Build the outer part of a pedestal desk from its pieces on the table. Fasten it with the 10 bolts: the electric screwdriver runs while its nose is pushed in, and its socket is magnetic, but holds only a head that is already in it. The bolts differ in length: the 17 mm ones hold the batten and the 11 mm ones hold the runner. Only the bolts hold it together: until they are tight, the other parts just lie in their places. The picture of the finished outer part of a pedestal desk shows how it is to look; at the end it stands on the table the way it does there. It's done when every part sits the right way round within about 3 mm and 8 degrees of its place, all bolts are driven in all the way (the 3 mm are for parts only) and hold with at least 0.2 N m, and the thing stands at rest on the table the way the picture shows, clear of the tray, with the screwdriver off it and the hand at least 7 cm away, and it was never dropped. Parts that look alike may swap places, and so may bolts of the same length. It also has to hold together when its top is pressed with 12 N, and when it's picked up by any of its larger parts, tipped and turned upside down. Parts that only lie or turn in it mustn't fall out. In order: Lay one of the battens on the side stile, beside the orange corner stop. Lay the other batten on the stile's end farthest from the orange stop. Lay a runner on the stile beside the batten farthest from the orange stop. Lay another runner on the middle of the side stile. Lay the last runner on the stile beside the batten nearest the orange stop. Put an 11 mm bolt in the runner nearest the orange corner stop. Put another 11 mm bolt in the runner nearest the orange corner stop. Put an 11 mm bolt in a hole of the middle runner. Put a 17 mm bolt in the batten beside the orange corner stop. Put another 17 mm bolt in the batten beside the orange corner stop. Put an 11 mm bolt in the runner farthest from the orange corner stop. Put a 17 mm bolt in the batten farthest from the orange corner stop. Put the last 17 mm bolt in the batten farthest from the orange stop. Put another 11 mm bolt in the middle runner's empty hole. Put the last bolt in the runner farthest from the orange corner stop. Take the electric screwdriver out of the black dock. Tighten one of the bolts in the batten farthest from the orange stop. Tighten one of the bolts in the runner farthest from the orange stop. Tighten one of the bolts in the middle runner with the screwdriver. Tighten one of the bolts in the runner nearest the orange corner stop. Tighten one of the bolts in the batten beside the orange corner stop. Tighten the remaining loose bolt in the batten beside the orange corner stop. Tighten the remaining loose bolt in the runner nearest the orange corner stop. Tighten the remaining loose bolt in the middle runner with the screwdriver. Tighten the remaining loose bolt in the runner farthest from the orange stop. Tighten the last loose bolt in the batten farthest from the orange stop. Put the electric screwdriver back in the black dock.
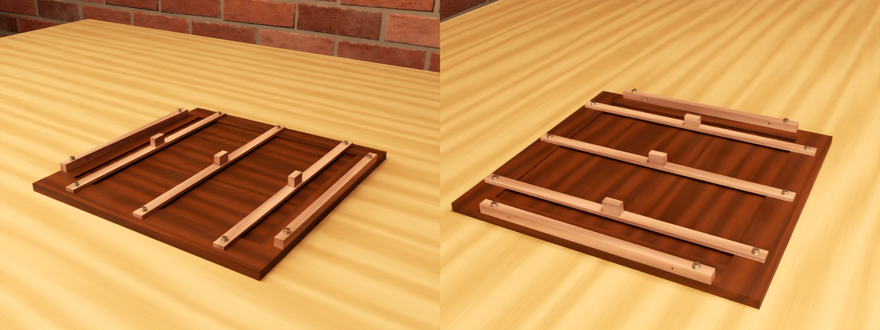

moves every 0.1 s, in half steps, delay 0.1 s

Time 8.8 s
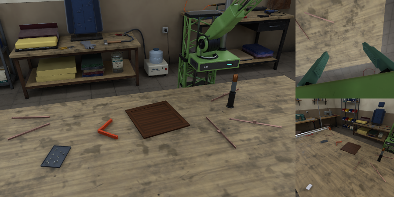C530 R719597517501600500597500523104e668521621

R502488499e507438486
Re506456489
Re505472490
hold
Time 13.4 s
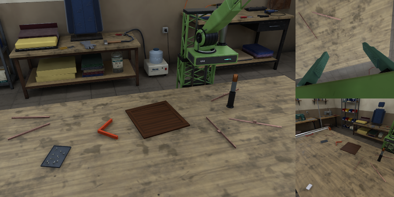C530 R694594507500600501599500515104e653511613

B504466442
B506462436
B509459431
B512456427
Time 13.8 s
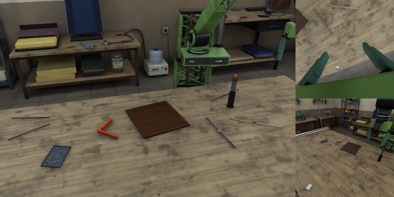C530 R640595492500600501600500498104e617511604

B514453423
B518452419
B522451417
B525451416
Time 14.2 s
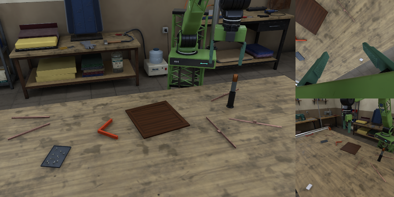C530 R564594483501600501597500476104e567511597

B528453416
B531456416
B533459417
B534461419
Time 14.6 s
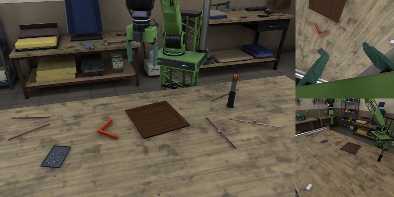C530 R480595487501600501588500452104e511511597

B534465423
B534470427
B533475431
B531479436
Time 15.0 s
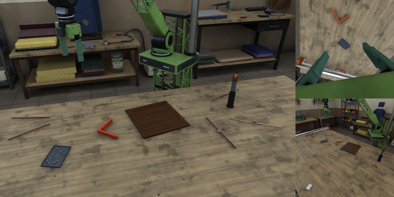C530 R407595505501600501574500433104e462511605

B529482442
B526485449
B522489457
B518492464
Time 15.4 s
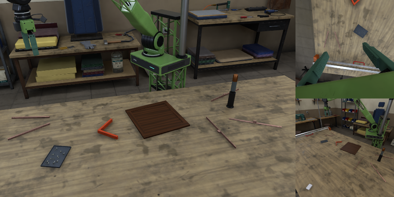C530 R357595526501600500562500421104e429511615

B514494472
B510496480
B505498489
hold
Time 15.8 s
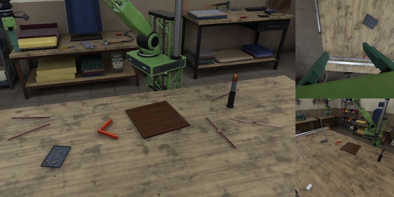C530 R334595539501600500554500416104e414511621

hold
hold
hold
hold
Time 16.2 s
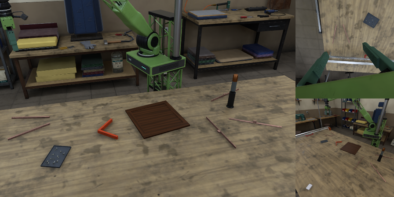C530 R333595540501600500554500416104e413511622

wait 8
R498506501500498500500
R494516502497494500500
R490536504494486500493
R484560509493476501500
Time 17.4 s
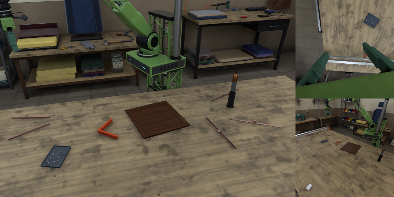C530 R332596540501600500556499417104e412511622

R478578511489468502486
R474590512486462502500
R474596515486460502494
R477600513486460502500
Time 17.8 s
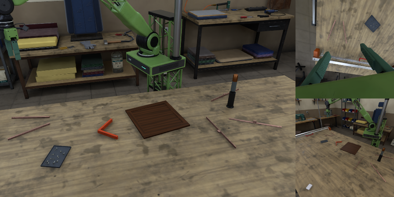C530 R328611543501600492573494432090e408513624

R477598513486460502493
R475596514486460502500
R477598513486460502494
R475598514486460502500
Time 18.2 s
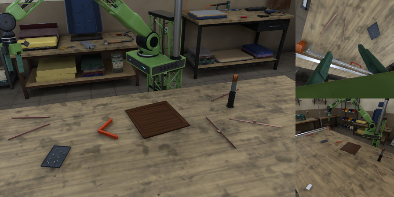C530 R323633545504598483590489457077e400518624

R475596514486460502493
R476598515486460502500
R478598514486460502494
R478596514486460502500
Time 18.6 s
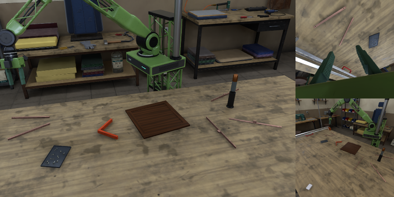C530 R318654548509596474598487487064e389528624

R476598515484460500493
R478598514484460500500
R478596517484460503494
R479596516484460503500
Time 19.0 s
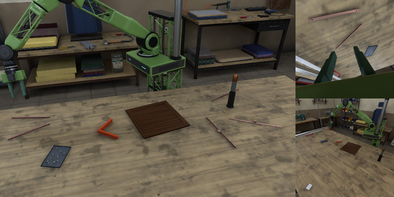C530 R313675551517593468598488518051e376543624

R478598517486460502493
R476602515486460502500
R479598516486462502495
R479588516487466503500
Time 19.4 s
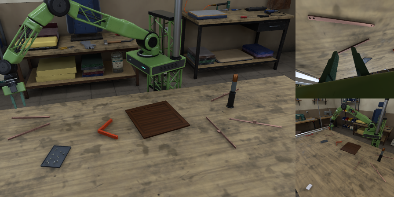C530 R309696555526590464588493547038e364561624

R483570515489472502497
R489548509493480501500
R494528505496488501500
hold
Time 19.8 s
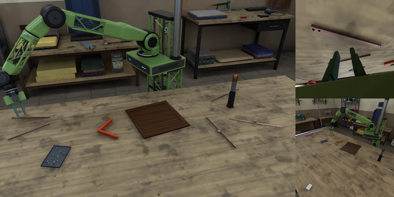C530 R305711558533587463576499565030e356576624

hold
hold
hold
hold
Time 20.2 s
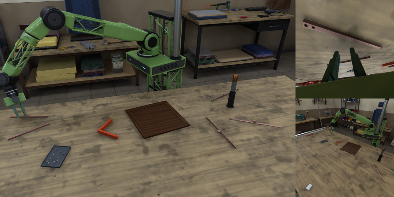C530 R305712558533587463575500566030e356577624

hold
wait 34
R498502501501496502500
R498502507502490506500
R495504515506478513503
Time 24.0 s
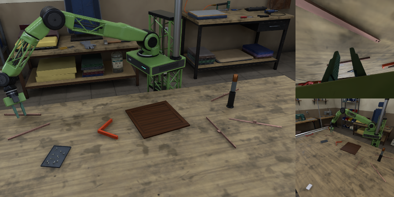C530 R305713558533587464574500568030e356577624

R488504526510466520503
R484508533514454528493
R481508538515446532500
R481508538516442536492
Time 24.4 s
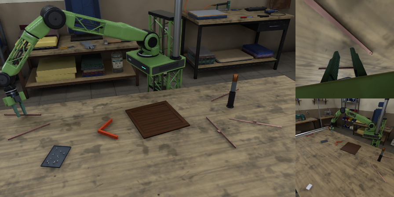C530 R302714564526594479552504585025e357576622

R479508540516442536500
R479508534515448532500
R483510529514456528500
R487516519510468520500
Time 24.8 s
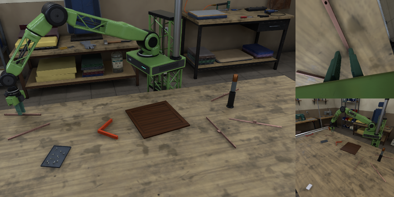C530 R298716572507600496513503599023e361571620

R494518511505482512500
R495520507
R498514501501498502500
R500508500
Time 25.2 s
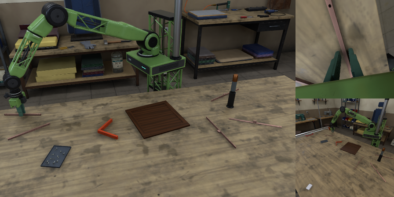C530 R297720575500600500502500600023e362571618

hold
R500502500500500500477
R500500500
hold
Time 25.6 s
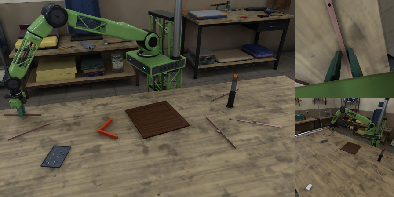C530 R297720574500600500501500600016e362572618

hold
hold
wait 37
R500498500
R500490500
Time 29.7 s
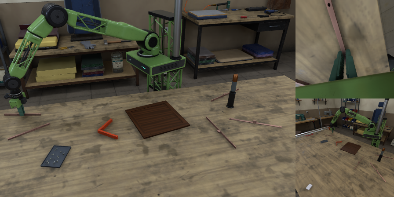C530 R297720574500600500501500600008e362572618

R500478500
R500462500
R500448500
R500438500
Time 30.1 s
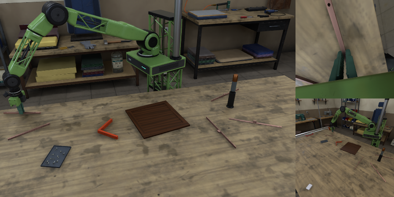C530 R297716574500600500501500600008e363569619

R501438502
R501452502
R500466500
hold
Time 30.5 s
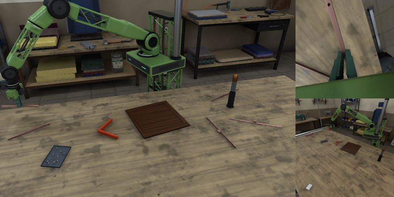C530 R297704575500600500501500600008e366560621

R500496500
hold
hold
hold
B497501505
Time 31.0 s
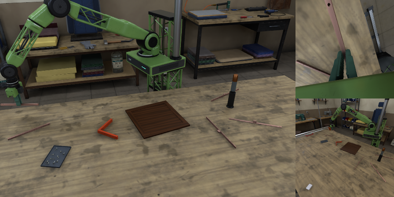C530 R297702574500600500501500600008e367559621

B489504517
B479507533
B469511548
B463515559
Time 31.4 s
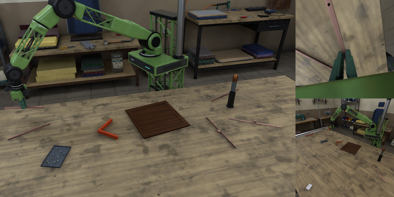C530 R312702562500600500494500600008e376559616

B458519567
B457522572
B458525572
B461525568
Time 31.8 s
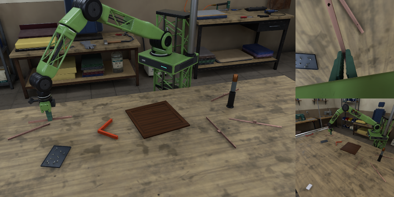C530 R367702529500600500474500597008e416559596

B467524561
R498498501 B474522551
B482516537
B490510522
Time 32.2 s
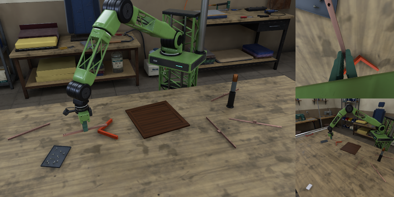C530 R418702508499600500458499591008e458559581

hold
hold
hold
hold
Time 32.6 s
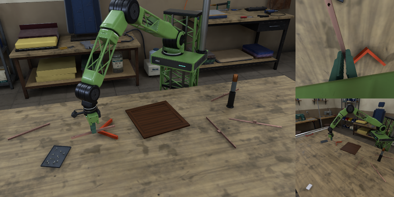C530 R425702505500600500456500590008e467559578

hold
hold
hold
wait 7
R503500503496506498500
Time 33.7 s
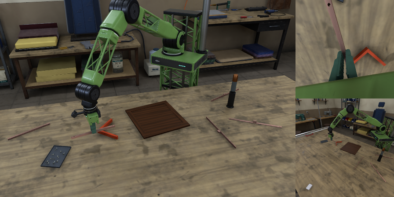C530 R425702505500600500456500590008e467559578

R507502505490514498500
R512502511480528496500
R518504514473540494500
R518504521470552497500
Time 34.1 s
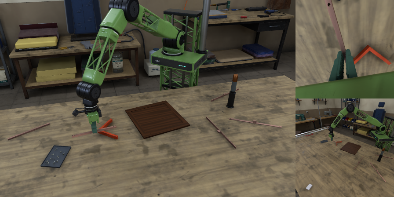C530 R427702506501600493467507594008e466556580

R520504525472560501500
R519506528474564504500
R517506528475562508500
R513504523480550507500
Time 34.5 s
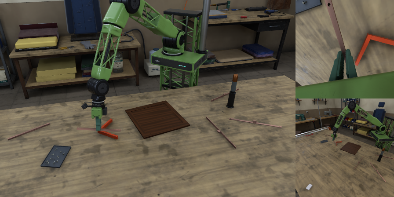C530 R431703511493596473508528596008e468547585

R507502517487534506500
R505502514490526504500
R505504512490524504500
R508504515487524503500
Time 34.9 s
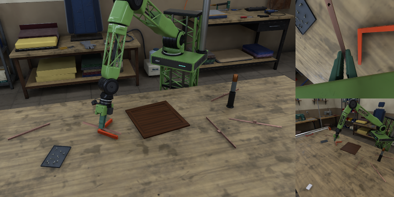C530 R432704515479592466533539586008e472544585

R510504520481536506500
R514502528474550510500
R516502534471558515500
R514504541472560522500
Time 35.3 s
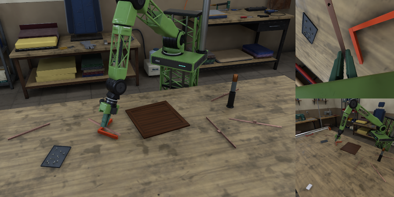C530 R434704519466586461552552568008e477543583

R514504543475558530500
R511502546479554534500
R510504542484546533500
R509510535490538528500
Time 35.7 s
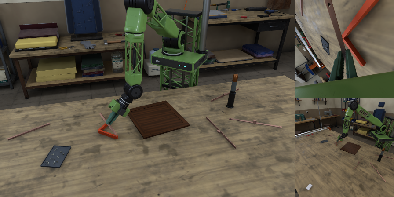C530 R437704528436569466561573531008e488548574

R506518522496524520500
R502526511499512511500
R500530503
R500528500
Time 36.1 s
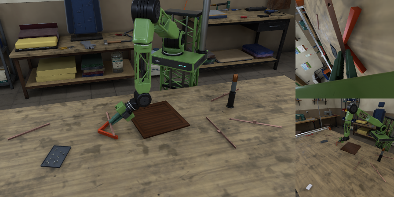C530 R438707533421557477554582517008e495558566

R500520500500500500500
R500514500
R500508500
R500504500500500500516
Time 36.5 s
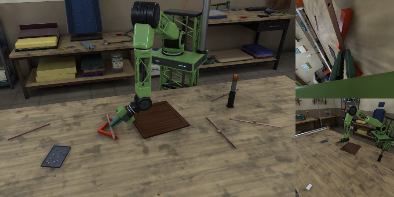C530 R438712533421556477554583516008e494562564

hold
hold
hold
hold
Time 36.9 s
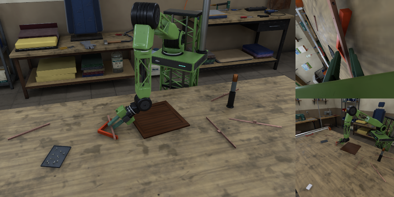C530 R438712533421556477554583516025e494563564

hold
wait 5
R504496502
R510492502
R517488504496498495500
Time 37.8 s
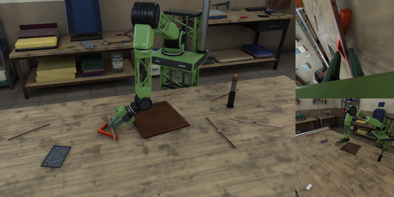C530 R439712533421556477554583516025e494562564

R522488507494498490500
R519488507490496477500
R516490500485492465505
R507494502484490455500
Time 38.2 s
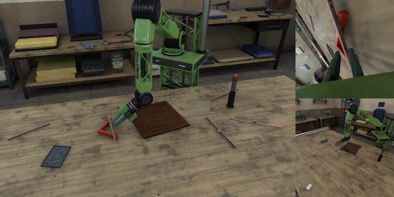C530 R443709534428564472563577513025e495556567

R504498502486492448500
R501498504494492447500
R500498506503494449500
R498498507510494451500
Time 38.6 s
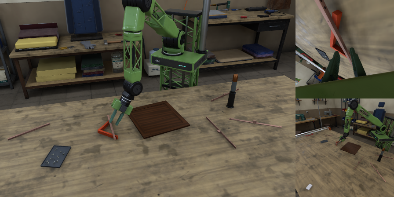C530 R444709535456582463585551512030e484545578

R495496510514494461500
R492496512517496474500
R494498508518496481500
R495496507515496484500
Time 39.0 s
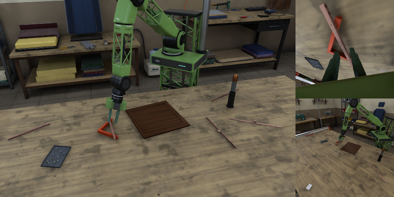C530 R443709536478593471594527518030e475540586

R495496507514496482500
R495496507521496482500
R493494514530494479500
R490492519534492481500
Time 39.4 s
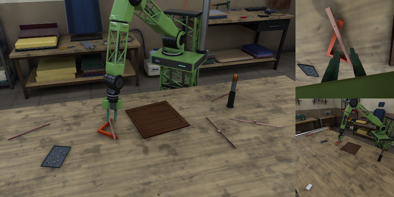C530 R443708538491598483596512524030e472539589

R489492515528494486500
R495496507517496493500
R497498503509498498500
hold
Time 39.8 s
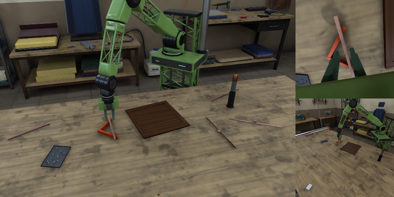C530 R441706541500600500596499529030e469541589

hold
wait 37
R503502497500500500503
R505508488500500500503
R507516478500502500493
